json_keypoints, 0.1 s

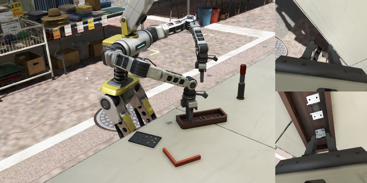R 494 -143 44, 0 0 -100, 71 -70 0, 29. L 400 260 97, 0 0 -100, 40 -92 0, 42. Base. Camera 1095 -1502 930, -51 74 -43, 84 54 -6
{"right": {"points": [494.2, -143.0, 164.1, 476.5, -125.7, 44.1, 511.6, -160.4, 44.1]}, "left": {"points": [400.9, 260.3, 217.1, 412.7, 231.9, 97.1, 388.1, 288.4, 97.1]}, "base": [0.0, 0.0, 0.000]}

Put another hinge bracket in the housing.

{"right": {"points": [493.3, -144.1, 158.0, 476.5, -127.3, 38.1, 510.1, -160.6, 38.0]}, "left": {"points": [400.9, 260.3, 217.0, 412.8, 231.7, 97.1, 388.0, 288.2, 97.0]}}
